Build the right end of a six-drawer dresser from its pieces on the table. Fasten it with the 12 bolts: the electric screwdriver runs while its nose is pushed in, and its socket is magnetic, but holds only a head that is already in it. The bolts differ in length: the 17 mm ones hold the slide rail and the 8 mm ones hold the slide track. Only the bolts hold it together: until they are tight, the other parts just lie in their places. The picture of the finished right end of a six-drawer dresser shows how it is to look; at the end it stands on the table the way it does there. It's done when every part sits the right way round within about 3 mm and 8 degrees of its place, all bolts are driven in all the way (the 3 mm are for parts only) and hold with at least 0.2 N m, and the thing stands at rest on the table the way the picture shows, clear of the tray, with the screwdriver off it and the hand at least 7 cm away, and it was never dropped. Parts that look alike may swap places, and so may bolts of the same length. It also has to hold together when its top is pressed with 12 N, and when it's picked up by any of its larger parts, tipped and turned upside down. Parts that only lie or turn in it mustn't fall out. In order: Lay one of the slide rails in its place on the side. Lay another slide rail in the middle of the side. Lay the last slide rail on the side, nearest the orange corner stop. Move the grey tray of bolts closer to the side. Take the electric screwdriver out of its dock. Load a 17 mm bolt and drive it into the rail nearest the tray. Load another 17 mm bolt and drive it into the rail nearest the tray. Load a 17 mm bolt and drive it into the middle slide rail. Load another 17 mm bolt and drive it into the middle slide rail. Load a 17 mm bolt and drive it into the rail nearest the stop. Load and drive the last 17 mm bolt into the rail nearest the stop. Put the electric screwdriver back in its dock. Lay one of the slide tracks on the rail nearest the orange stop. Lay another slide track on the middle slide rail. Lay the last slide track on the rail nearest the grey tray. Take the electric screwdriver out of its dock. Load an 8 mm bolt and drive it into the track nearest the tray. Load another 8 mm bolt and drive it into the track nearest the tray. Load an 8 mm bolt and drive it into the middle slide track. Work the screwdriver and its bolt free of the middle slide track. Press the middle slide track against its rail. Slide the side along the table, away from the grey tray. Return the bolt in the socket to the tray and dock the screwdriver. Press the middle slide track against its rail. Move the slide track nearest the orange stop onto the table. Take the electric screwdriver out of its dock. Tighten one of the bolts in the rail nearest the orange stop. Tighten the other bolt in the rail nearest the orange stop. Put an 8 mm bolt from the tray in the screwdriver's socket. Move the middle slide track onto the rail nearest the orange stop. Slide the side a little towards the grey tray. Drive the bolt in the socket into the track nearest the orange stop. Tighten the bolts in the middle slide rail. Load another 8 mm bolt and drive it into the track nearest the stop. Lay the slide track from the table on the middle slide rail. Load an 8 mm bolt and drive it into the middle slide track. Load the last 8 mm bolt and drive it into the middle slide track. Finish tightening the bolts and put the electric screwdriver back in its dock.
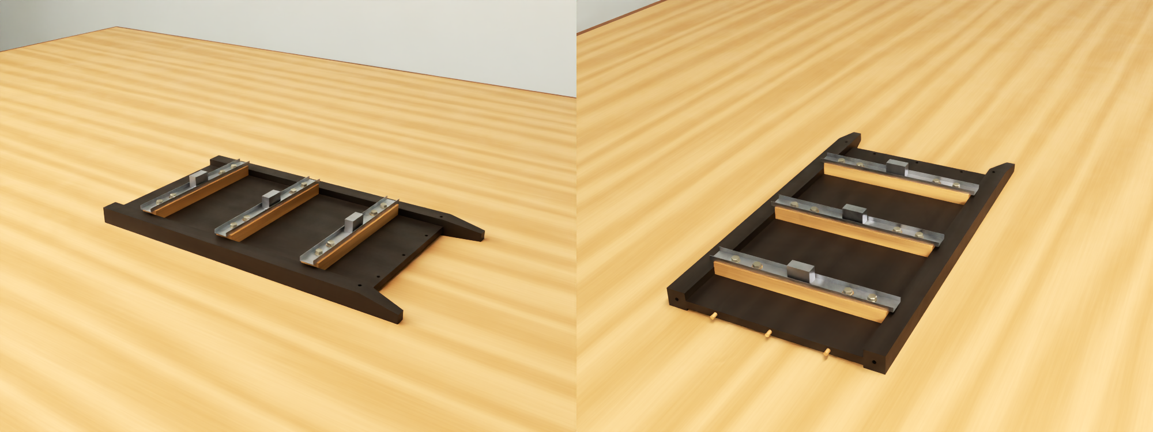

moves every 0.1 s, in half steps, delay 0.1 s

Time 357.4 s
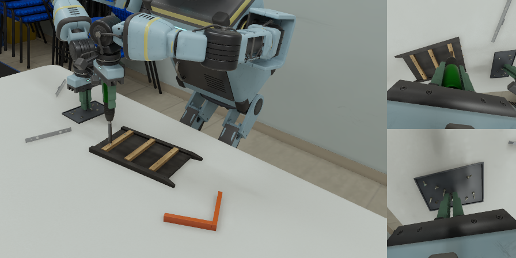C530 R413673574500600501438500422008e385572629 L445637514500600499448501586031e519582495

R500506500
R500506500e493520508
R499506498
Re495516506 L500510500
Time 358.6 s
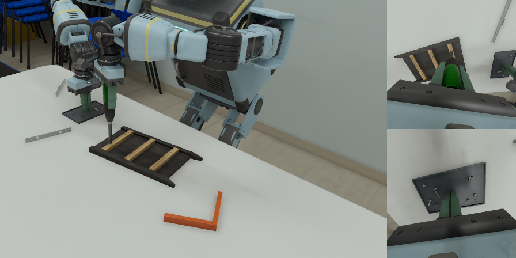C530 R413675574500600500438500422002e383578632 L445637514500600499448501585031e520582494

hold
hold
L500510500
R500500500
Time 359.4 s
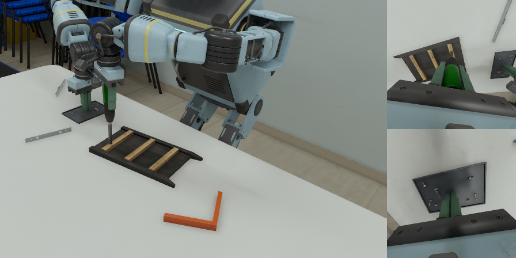C530 R413674574500600501438501422002e383579633 L445638514500600499448501585031e520583494

R498484501e497508515
R497488500 L500510500
hold
hold
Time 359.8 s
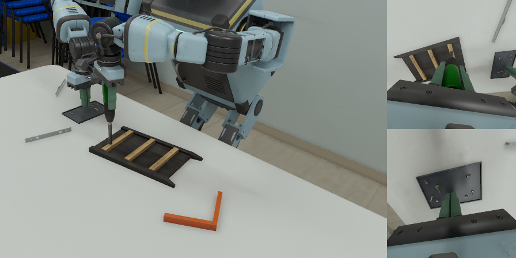C530 R412670574500600501438500422002e382580636 L445637514500600499448501586031e520583494

L500510500
hold
hold
hold
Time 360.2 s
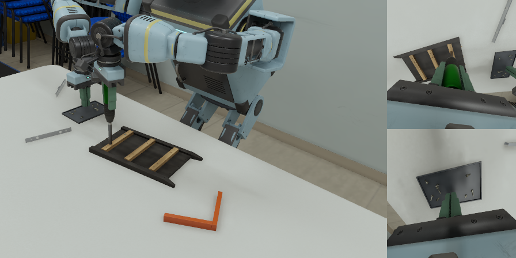C530 R412670574500600501438500422002e382580636 L445638514500600499448500586031e520583494

hold
hold
hold
R500500500
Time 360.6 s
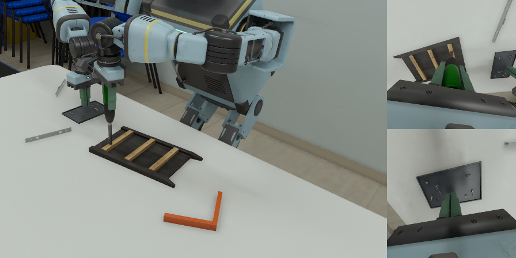C530 R412670574500600501438500422002e382580636 L445638514500600499448500586031e520583494

hold
hold
L500510500
hold
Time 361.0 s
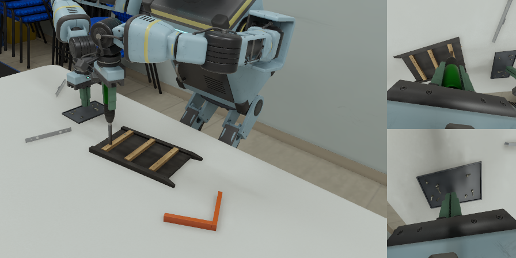C530 R412670574500600501438500422002e382580636 L445638514500600499448500586031e520583494

hold
hold
L501510502
hold
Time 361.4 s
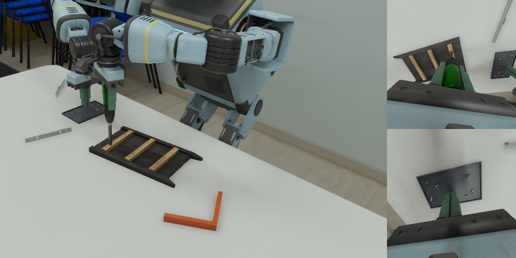C530 R412670574500600501438500422002e382580636 L445638514500600499448500586031e520584494

hold
hold
L501510502
hold
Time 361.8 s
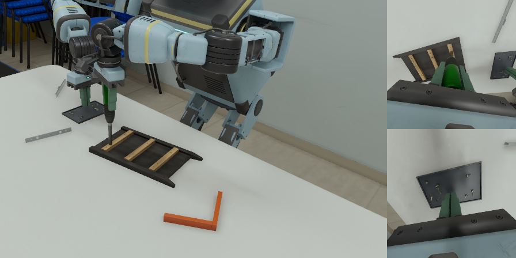C530 R412670574500600501438500422002e382580636 L445638514499600499448500585031e520584494

hold
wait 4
L500508500
L500506500
L500502503
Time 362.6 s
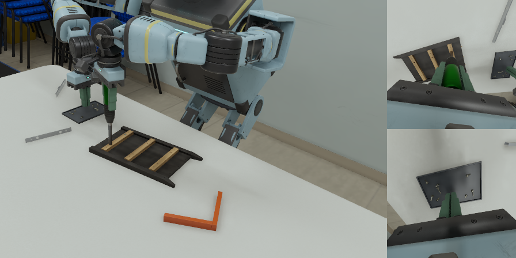C530 R412670574500600501438500422002e382580636 L445638514500600499448500585031e520584494

L500500503
L500500503
hold
hold
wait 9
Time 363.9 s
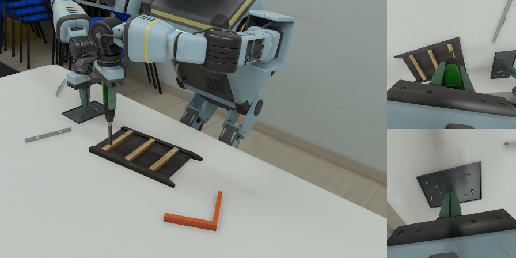C530 R412670574500600501438500422002e382580636 L445637514500600499448501585031e519583494

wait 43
L500502500
L500500500
L501498502
L505498509494500505500
R500494500 L510498520486500508500
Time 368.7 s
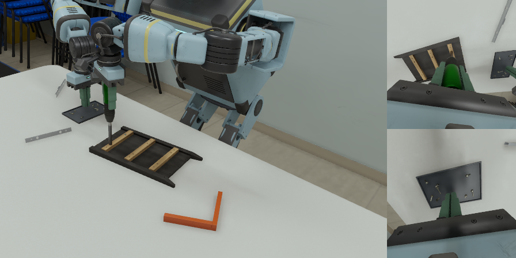C530 R412670574500600501438500422002e382580636 L445637515499600499448501585031e520583494

R500476500e498504514 L515500526479500512500
R505458494498490497500 L518502529475500514500
R518446481487462487500 L519504531474500515500
R530442467476434478500 L519506531474500515500e498474507
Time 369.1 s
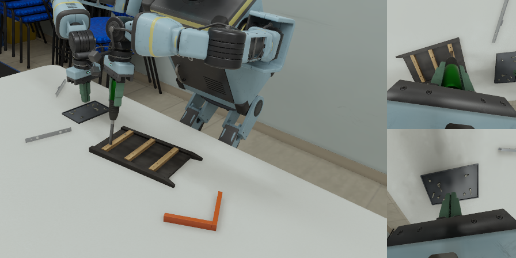C530 R413664573502600499443500418002e382580638 L449638520489598481448511585031e522581494

R538450458466418478500e496514531 L519510531474500515500
R540460454460414481500 L516510528476500511500
R541466455454412483500 L514508522482500509500
R541460455446414486500 L507500515489500506500
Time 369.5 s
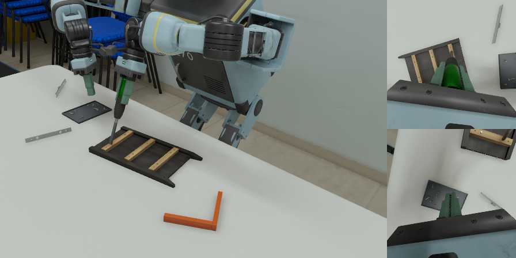C530 R421653564524595481498481402002e381582644 L452640527479591463446521582031e520577495

R543462457441418492500 L502496506492500503500
R541464455436422496500e497528510 L500490500
R540468454434428500500 L499482498502500499500
R537472453431432503500 L499476496504500499500
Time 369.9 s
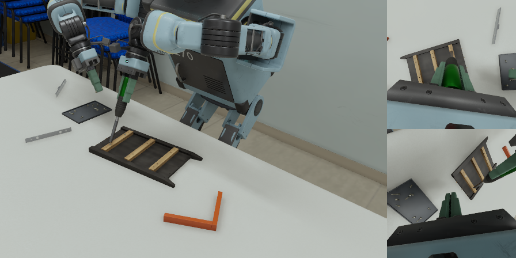C530 R430645554546581463548442434002e380589647 L453639528477588459446523581031e519575497

R539474452428438505500 L505470494508500497500
R541476451425442507500 L507464489509500495500e522480493
R544482449421448513500 L512452486512500493500
R541486448420454514500 L515440481517500489500
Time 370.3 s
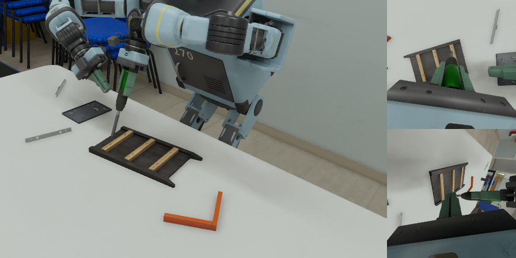C530 R439640544563559450568426498002e380598645 L454632526480591465446520582031e522573496

R542492447418460515500 L517432479521500488500
R544494443417466516500 L516426475521498488500
R549496439413472519500 L516424475520500487500
R551496438412476520500 L516424475522500486500
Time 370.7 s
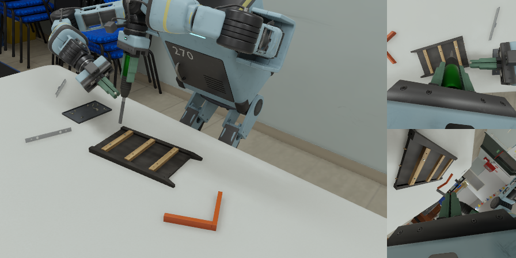C530 R449638532574533441567452557002e383615638 L457617521488597480447511584031e529569493

R555498437421482518500 L516424472523500487500e518480501
R560500436438490515500 L518424471521500488500
R558502445462496509500e540550441 L523440477518500491500
R549506459482500503500 L526468488511500494500
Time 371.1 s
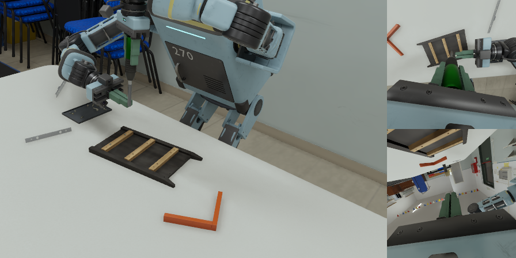C530 R461637518578510439562496578002e393637627 L461601515498600496448502585031e533565493

R533506477 L522490496505500496500
R517504492
hold
hold
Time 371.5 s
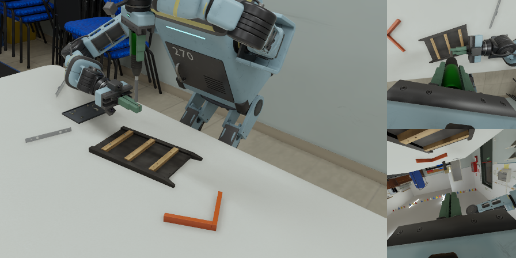C530 R467638514578508438562500578002e397640620 L465599514500600500448500586031e536565492

hold
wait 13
L500492500
L501482502
L503478500
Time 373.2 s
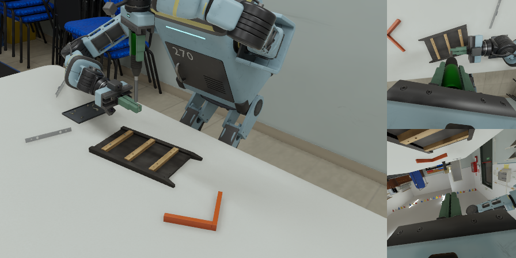C530 R467638514578508438562500578002e397640620 L465599514500600500448500585031e536565492

L502480499
L500492497
L500506497
L500516500
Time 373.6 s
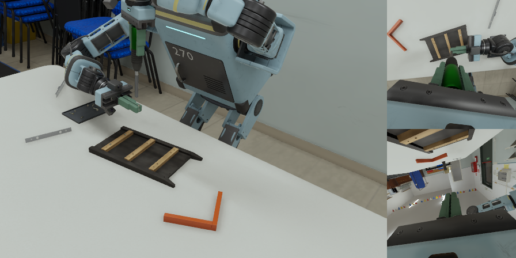C530 R467638514578508438562500578002e397640620 L465595514500600500448500585031e536563493

L501518502
L500512503
hold
hold
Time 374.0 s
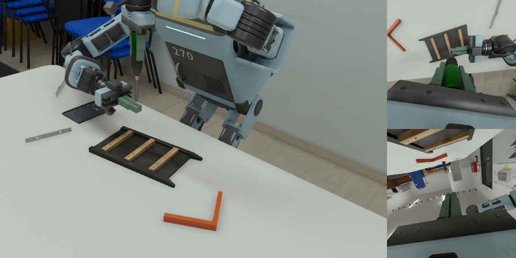C530 R467638514578508438562500578002e397640620 L465599514500600500448500585031e536565492

hold
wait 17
L500492500
L502480499e501484507
L500478500
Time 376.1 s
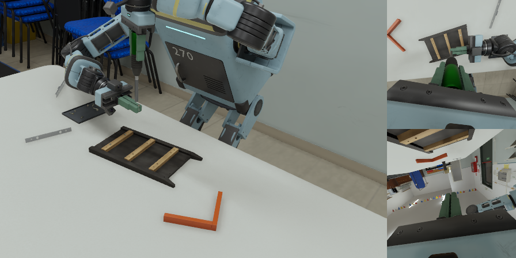C530 R467638514578508438562500578002e397640620 L465599514500600500448500585031e536565492

L500500503
L500516503
hold
L500502500
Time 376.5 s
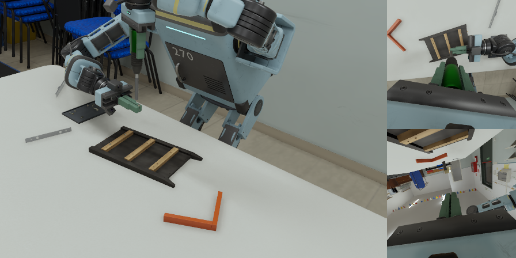C530 R467638514578508438562500578002e396640620 L465598515500600500448500586031e536564493

hold
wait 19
L500496500
L500488500
L500482500
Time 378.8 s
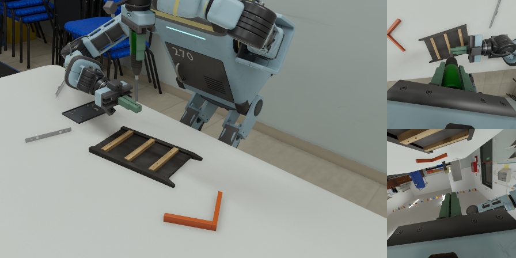C530 R467638514578508438562500578002e396640620 L465598514500600500448500585031e536564493

L500480500
L500484500
L500496500
L500512500
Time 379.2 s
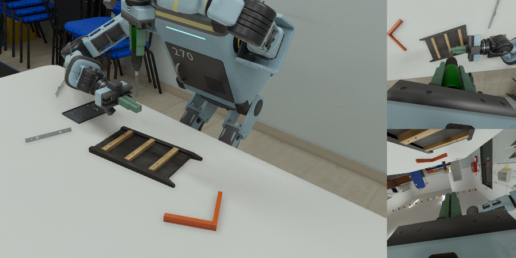C530 R467638514578508438562500578002e396640620 L465595514500600500448500585031e536563493

L500520500
L502518499
hold
L501502502
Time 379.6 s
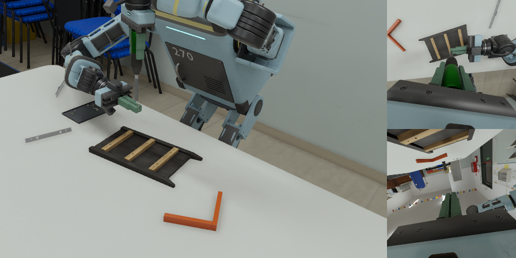C530 R467638514578508438562500578002e396640620 L465598514500600500448500586031e536565493

hold
hold
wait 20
L502500499
L507502502
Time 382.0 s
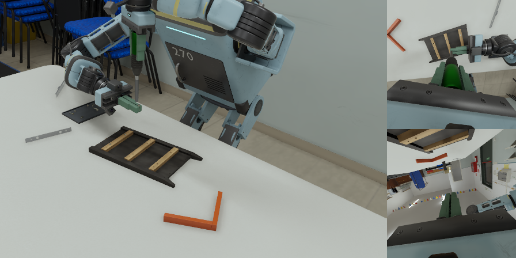C530 R467638514578508438562500578002e396640620 L465599514500600500448500585031e536565492

L509506505
R500498500 L508506504
L504506502
L500506500
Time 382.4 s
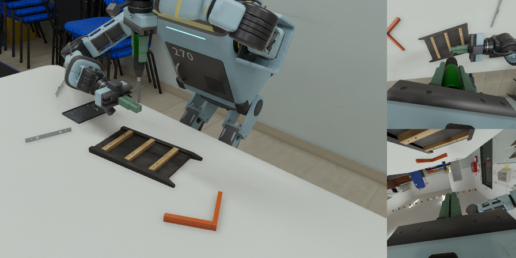C530 R467638514578508438562500578002e396640620 L467600515500600500448500586031e537565492

L500506500
L500506500
L500506500
L500508500
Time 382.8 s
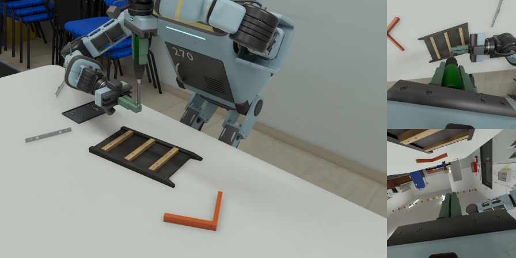C530 R467638514578508438562500578002e396640620 L467602515500600500448500585031e537566491

L500510500
L500510500
L500510500
L500510500
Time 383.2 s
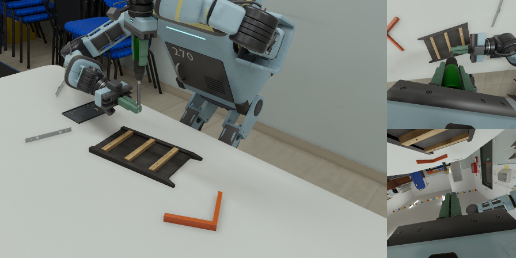C530 R467639514578509438562500578002e396640620 L467603515500600500448500585031e537567491

L498510501
hold
hold
L501502502
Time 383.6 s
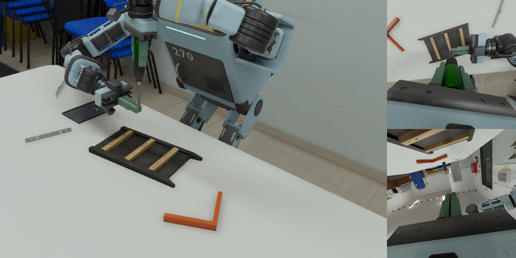C530 R467639514578509438562500578002e396640620 L466603515500600499448501585031e537567491

L503496500
L503494500e504492502
L503494500
hold
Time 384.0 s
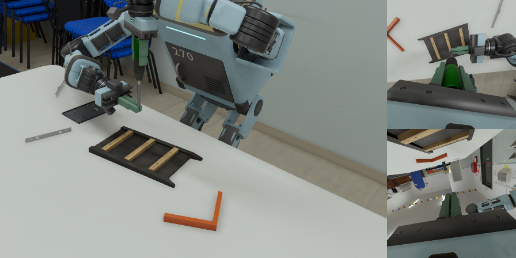C530 R467638514578508438562500578002e396640620 L467602515499600499448500585031e538566491

hold
hold
hold
hold
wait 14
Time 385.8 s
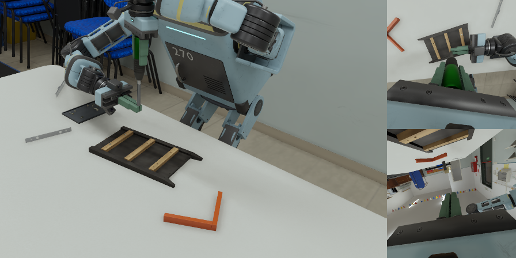C530 R467638514578508438562500578002e396640620 L467602515499600499448500585031e538566491

hold
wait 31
R500502500501500502514
R500502500501500502507
R500500500
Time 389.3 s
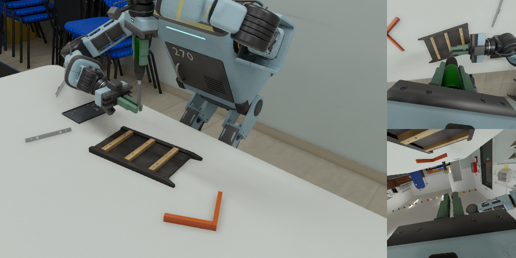C530 R467638514578509438562500578013e396640620 L467602515500600500448500585031e538566491

hold
R495498504
R484494515
R466490531503500500500
